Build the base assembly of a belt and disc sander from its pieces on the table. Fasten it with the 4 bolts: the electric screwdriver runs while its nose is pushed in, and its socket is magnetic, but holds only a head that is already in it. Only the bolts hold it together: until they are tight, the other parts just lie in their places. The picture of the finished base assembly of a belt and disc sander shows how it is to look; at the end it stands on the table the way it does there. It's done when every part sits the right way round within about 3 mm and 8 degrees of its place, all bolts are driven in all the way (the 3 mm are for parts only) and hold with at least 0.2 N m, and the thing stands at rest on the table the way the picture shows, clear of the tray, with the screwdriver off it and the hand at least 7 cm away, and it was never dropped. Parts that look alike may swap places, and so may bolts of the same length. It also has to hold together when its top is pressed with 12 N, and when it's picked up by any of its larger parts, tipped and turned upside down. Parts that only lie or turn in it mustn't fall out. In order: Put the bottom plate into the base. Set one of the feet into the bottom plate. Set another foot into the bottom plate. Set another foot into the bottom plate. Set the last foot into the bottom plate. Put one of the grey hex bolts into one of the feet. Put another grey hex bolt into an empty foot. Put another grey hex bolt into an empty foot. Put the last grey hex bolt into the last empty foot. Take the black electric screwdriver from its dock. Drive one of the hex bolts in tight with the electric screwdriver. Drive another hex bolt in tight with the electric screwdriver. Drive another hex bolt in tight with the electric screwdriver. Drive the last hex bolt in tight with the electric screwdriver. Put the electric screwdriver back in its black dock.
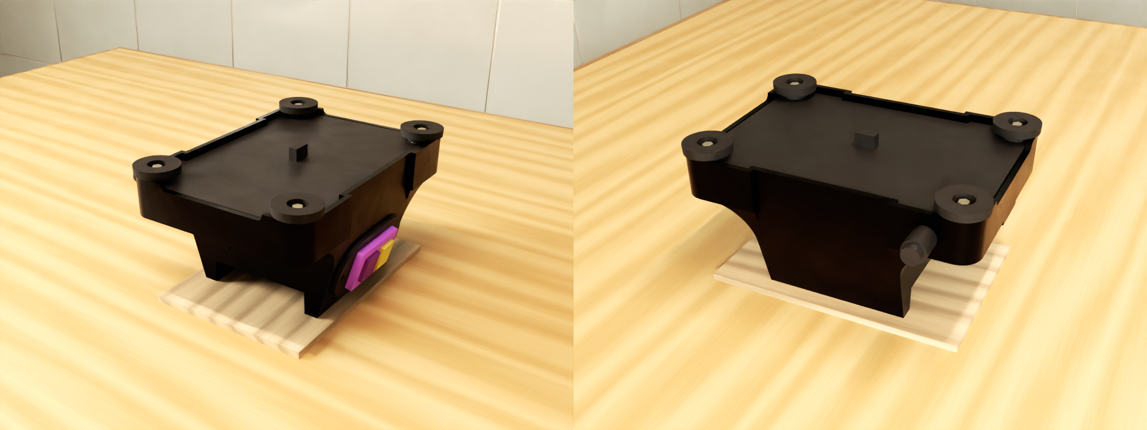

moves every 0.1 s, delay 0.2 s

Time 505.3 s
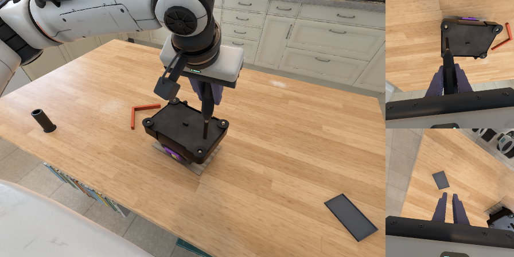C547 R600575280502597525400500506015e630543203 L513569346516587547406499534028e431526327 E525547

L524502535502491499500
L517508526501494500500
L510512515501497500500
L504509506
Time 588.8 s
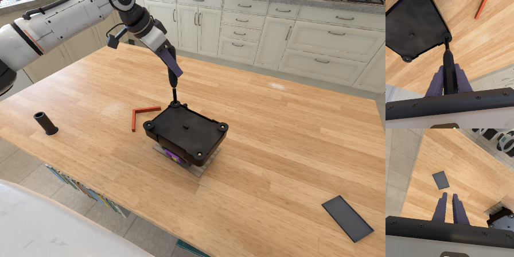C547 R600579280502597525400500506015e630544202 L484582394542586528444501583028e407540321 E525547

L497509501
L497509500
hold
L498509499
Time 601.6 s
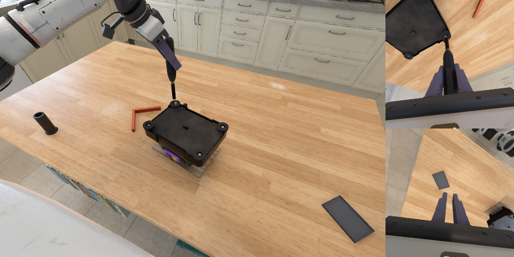C547 R600579280502597525400500506015e630544201 L483577393543586528444501583028e407539320 E525547

L497504500500500498500
L498503500499500498500
L497502500499500497500
L496501500500500496500
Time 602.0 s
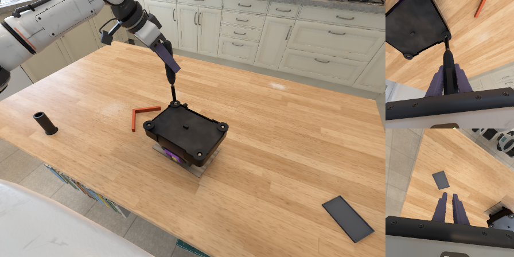C547 R600579280502597525400500506015e630544201 L482579393546584528444504583028e405540319 E525547

L496501500500500496500
L496501500500500496500
L495501500500500496500
L495501500499500496500
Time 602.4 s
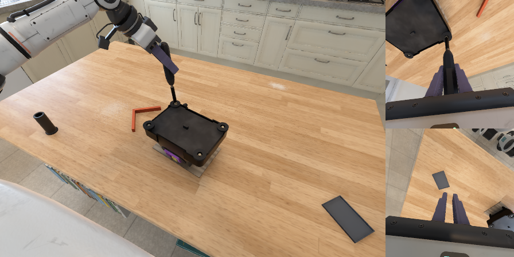C547 R600579280502597525400500506015e630544201 L481580393551582527444507583028e402542317 E525547

L495501500499500497500
L496500501500500497500
L498500500
L500500499
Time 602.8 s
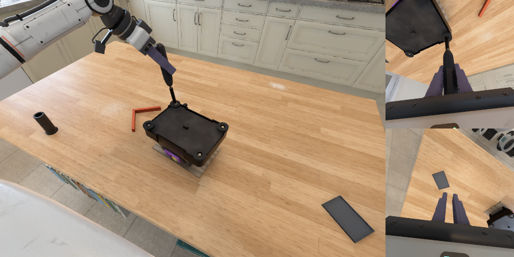C547 R600579280502597525400500506015e630544201 L479581394555579527445511583028e400543315 E525547

L502500499
L503500499
L504499499
L504499499
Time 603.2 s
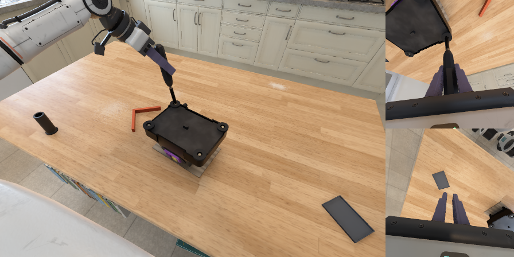C547 R600579280502597525400500506015e630544201 L479581393556579527445511582028e400543315 E525547

L504499499500500500500
L504499499500500501500
L505500499500500502500
L506500499500500502500
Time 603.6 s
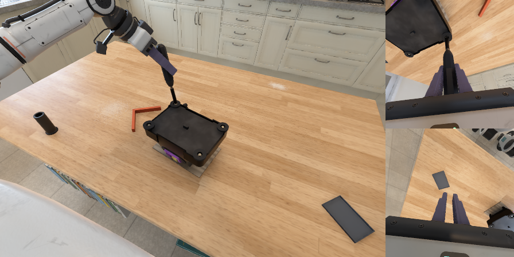C547 R600579280502597525400500506015e630544201 L480581393553580527444509582028e401542316 E525547

L506500499500500502500
L507500499500500502500
L507500499500500503500
L506500499500501503500
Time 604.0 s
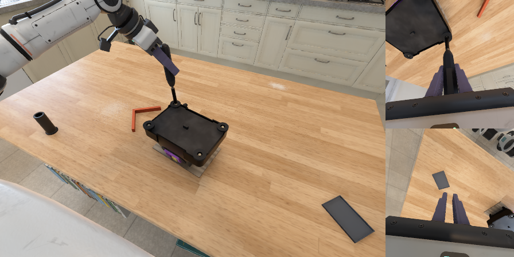C547 R600579280502597525400500506015e630544201 L482581393548583528443505582028e404542318 E525547

L506500499500500502500
L506500499500500502500
L506500499500500503500
L506501499500500503500
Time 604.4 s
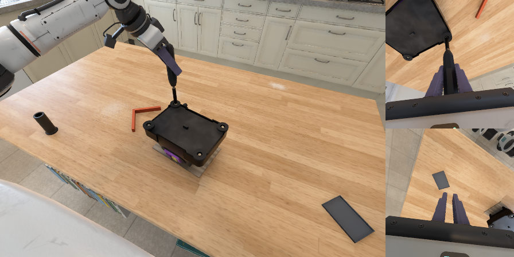C547 R600579280502597525400500506015e630544201 L484581393543586528444501583028e407541320 E525547

L506501499500500502500
L506501499500500502500
L506501499500500503500
L506501499500500503500
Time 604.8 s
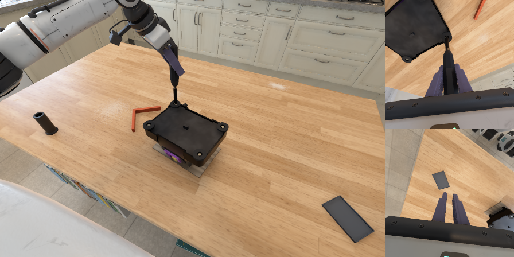C547 R600579280502597525400500506015e630544201 L486581393538588529443497582028e410540322 E525547

L505501499500500503500
L505501500500500503500
L505502500500500503500
L505502499501500503500e505495502
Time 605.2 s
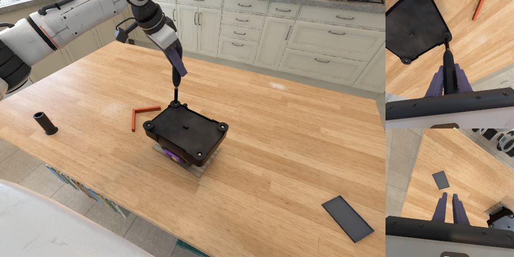C547 R600579280502597525400500506015e630544201 L489582393532590529444493582028e414538323 E525547

L504502499501500502500
hold
L500501501
L497501501499500498500
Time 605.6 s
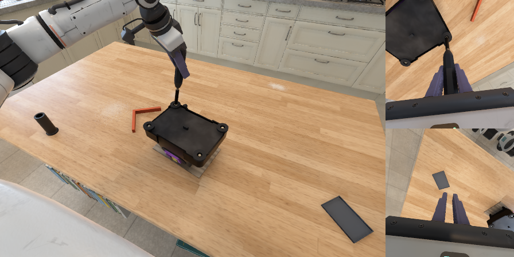C547 R600580280502597525400500506015e630545201 L490583392528591530444490582028e416538324 E525547

L495501501499500497500
L494501501500500496500
L495501501500500497500
L495501501499500498500
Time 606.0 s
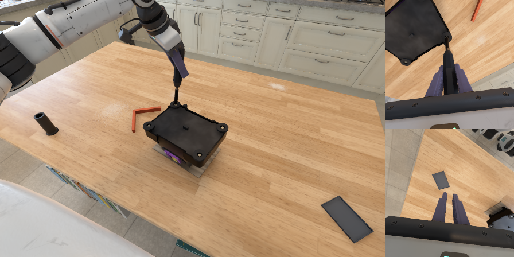C547 R600580280502597525400500506015e630545201 L488582393531590529444493582028e414538323 E525547

L494502501499500498500
L493502500500500497500
L493502500500500498500
L493502501499500498500
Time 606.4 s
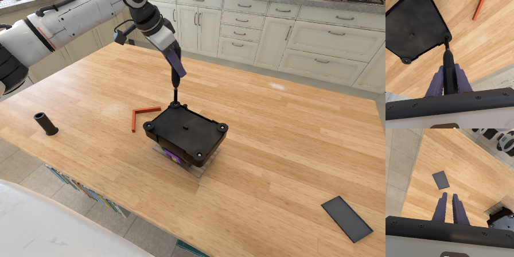C547 R600580280502597525400500506015e630545201 L487582393536589529444496583028e411539322 E525547

L493502501499500498500
L493502501499500498500
L493502501500500499500
L495503501500500500500
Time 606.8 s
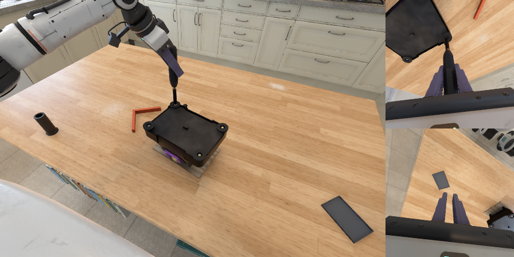C547 R600580280502597525400500506015e630545201 L485582393541587528444499583028e408540320 E525547

hold
L498503501500500501500
hold
L499505501
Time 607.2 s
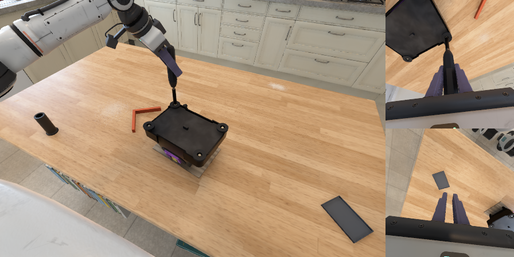C547 R600580280502597525400500506015e630545201 L484582393542586528444501583028e407541320 E525547

L499506501
L499507502
L497508502
L497507501
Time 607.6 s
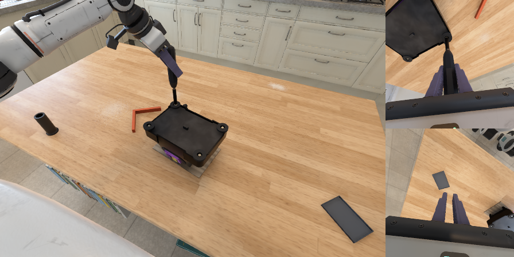C547 R600580280502597525400500506015e630545201 L484583393543586528444501583028e407541320 E525547

L497507500
hold
L498507500
L499507500
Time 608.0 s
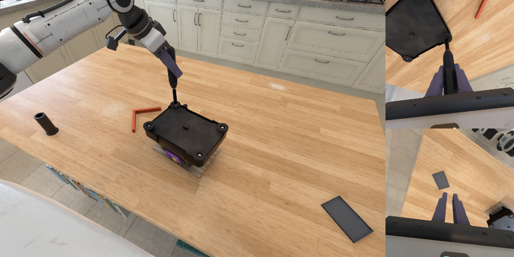C547 R600580280502597525400500506015e630545201 L484583393543586528444501583028e406541320 E525547

hold
L499507501
L499507502
hold
